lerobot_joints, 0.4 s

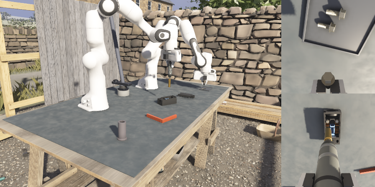R joints 20 -2 28 128 1 54 -14, 405 31 284, 1 0 -100, 88 -47 1, 31. L joints 0 22 -19 137 20 24 -109, 519 539 69, -1 -2 -100, 96 29 -2, 5. Camera 1057 -1378 490, -52 81 -27, 84 54 2
{"right_j1.pos": 20.4, "right_j2.pos": -1.5, "right_j3.pos": 28.1, "right_j4.pos": 127.7, "right_j5.pos": 0.8, "right_j6.pos": 53.6, "right_j7.pos": -13.8, "right_grip.pos": 38, "left_j1.pos": 0.2, "left_j2.pos": 21.8, "left_j3.pos": -19.2, "left_j4.pos": 136.9, "left_j5.pos": 19.6, "left_j6.pos": 24.4, "left_j7.pos": -109.1, "left_grip.pos": 6}

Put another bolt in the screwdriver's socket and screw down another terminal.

{"right_j1.pos": 20.4, "right_j2.pos": -1.7, "right_j3.pos": 28.1, "right_j4.pos": 127.8, "right_j5.pos": 0.8, "right_j6.pos": 53.6, "right_j7.pos": -13.7, "right_grip.pos": 0, "left_j1.pos": 4.4, "left_j2.pos": 13.6, "left_j3.pos": -17.3, "left_j4.pos": 142.5, "left_j5.pos": 29.0, "left_j6.pos": 36.0, "left_j7.pos": -86.8, "left_grip.pos": 0}
